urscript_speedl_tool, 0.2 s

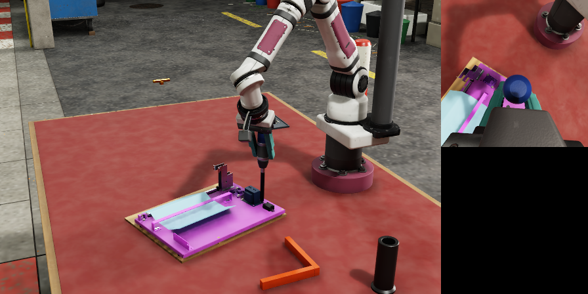R 96 538 1250, 19 88 43, 91 1 -41, 30. Camera 1456, -1 38 92, 100 2 0

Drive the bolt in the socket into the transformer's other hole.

speedl(in_tool([0.005, 0.002, 0.003, 0.00, 0.00, 0.00]), a=5)
rq_move(255)
